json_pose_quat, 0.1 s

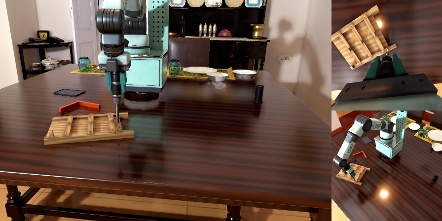R 542 34 189, -20 -2 -98, -6 100 -1, 34. Camera 1436 313 429, -94 -12 -33, -13 99 1
{"arm": {"position": [0.542, 0.034, 0.189], "rotation": [0.103, 0.027, -0.994, 0.005], "gripper": 0.034}}

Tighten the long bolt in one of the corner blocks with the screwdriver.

{"arm": {"position": [0.542, 0.034, 0.190], "gripper": 0.024}}
